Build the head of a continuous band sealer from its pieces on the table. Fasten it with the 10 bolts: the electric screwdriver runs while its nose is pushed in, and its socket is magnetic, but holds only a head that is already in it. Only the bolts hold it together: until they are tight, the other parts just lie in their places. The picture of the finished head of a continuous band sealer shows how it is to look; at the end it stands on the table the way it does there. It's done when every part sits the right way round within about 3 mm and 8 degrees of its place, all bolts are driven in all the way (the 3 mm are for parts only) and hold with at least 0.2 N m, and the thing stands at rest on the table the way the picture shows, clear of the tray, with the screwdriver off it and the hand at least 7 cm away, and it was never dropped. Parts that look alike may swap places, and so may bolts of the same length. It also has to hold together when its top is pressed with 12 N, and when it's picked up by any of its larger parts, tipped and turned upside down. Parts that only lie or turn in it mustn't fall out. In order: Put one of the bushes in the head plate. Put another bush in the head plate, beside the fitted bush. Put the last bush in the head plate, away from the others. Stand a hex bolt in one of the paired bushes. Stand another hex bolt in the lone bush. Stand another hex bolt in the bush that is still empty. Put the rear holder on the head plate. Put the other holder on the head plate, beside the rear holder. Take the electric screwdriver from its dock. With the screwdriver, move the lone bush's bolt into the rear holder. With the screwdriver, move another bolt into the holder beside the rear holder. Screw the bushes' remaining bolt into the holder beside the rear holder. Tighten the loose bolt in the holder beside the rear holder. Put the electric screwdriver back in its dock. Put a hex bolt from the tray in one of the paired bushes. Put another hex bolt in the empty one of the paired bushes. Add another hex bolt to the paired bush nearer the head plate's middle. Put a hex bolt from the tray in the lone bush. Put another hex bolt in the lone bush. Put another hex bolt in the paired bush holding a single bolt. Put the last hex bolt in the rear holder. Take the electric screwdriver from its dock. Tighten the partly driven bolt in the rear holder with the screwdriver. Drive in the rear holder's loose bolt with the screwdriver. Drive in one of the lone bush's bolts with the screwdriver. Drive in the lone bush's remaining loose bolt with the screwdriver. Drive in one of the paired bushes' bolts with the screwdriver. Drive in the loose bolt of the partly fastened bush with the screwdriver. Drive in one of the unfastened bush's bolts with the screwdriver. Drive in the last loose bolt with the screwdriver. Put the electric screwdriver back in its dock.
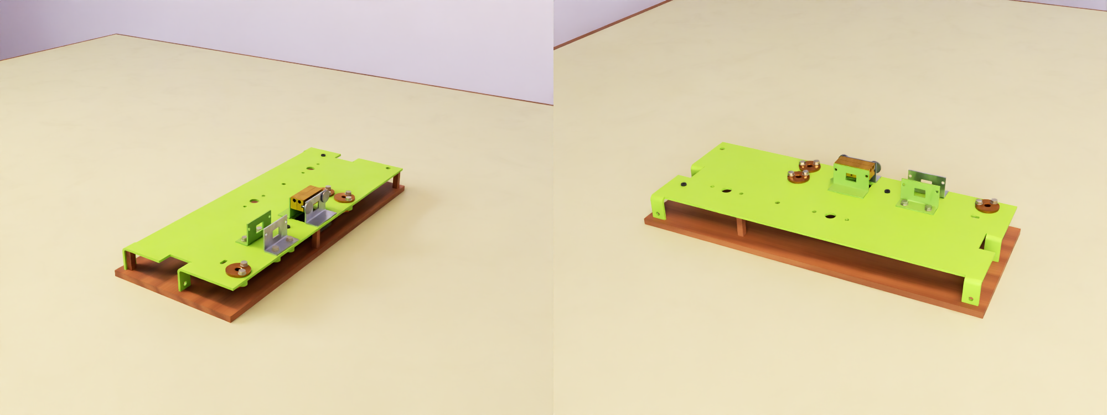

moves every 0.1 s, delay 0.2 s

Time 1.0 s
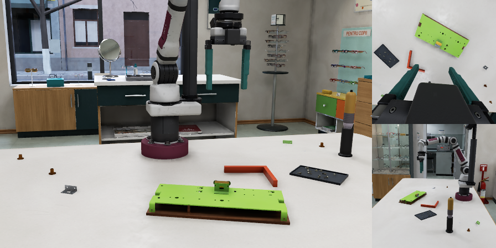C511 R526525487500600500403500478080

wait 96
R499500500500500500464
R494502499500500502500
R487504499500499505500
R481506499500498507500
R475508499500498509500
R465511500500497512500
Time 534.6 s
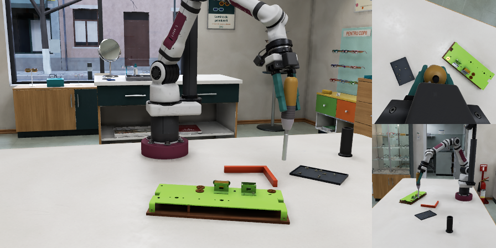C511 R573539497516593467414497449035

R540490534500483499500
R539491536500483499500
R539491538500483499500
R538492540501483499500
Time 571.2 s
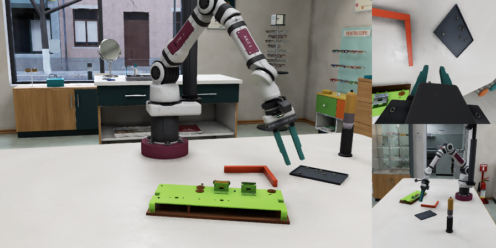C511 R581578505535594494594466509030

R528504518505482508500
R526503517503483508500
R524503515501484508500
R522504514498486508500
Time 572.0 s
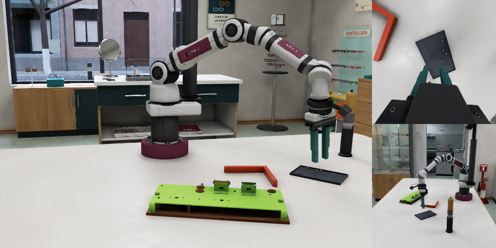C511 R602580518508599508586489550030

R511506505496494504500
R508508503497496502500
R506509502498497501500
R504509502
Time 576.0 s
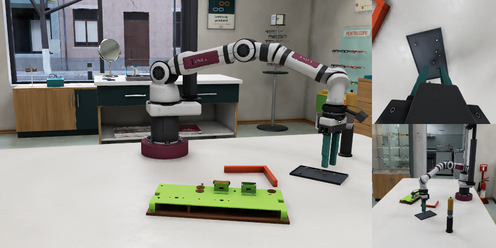C511 R608586522499600501580500560016

R497504502501501498500
R497505502501501497500
R497508503501501496500
R498508503501501497500
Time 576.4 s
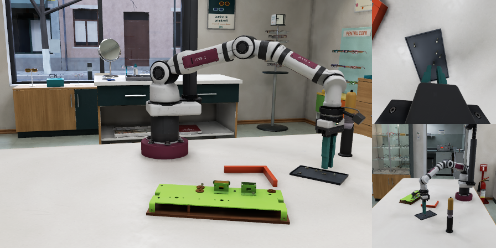C511 R607588522502600503581497559014

R498508502
R499507501501500499500
R499506500
R500504499
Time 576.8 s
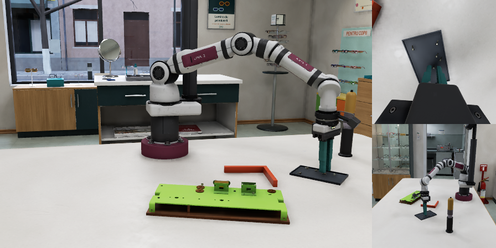C511 R606591523505600504581493558014

R500503499
R500502500
R500501501
R501501501
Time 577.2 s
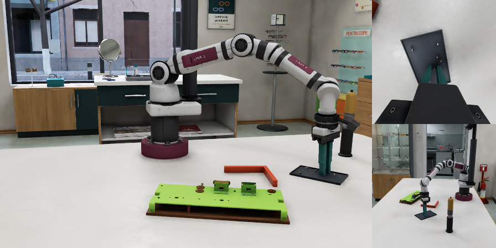C511 R606593523506600504581493558014

hold
R500501500500500500487
R500500500
hold
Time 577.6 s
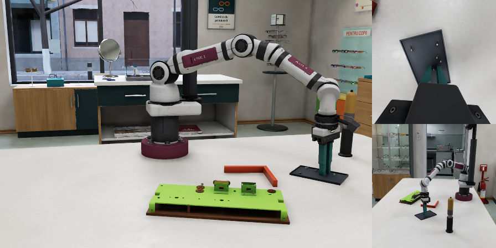C511 R606593523506600504581493558014

hold
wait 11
R500499500
R500498500
R499497499500499500500
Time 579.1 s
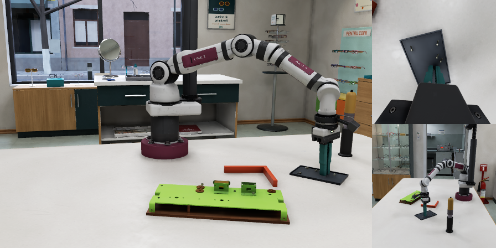C511 R606593523506600504581493558007

R498495499500498500500
R498494499500496500500
R497493499500493501500
R495494498500488501500
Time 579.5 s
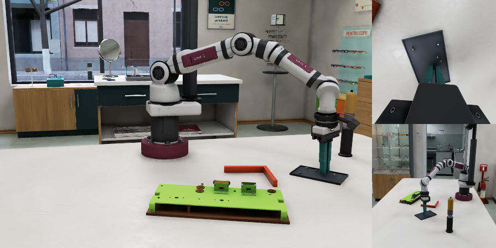C511 R606591523506600504579493560007

R493495497500482500500
R489497496500476500500
R487499496500472500500
R489500497500475500500
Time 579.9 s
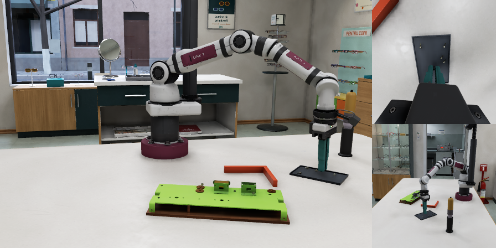C511 R602589522504600505562493578007

R491500497500480501500
R493501498500485501500
R495503498501489500500
R497505498501492500500
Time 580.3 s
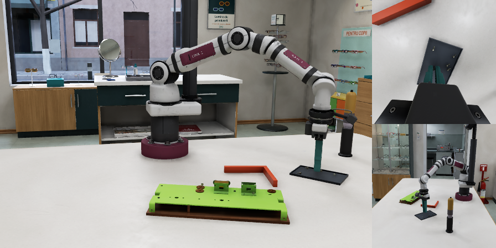C511 R598589521502600506536494593007

R498505499500494500500
R499505500500496500500
R499505500
R499505499500499500500
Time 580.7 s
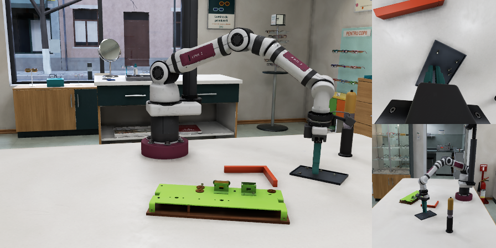C511 R597591520501600507526493596007

hold
R500502500500499500500
R500502500
hold
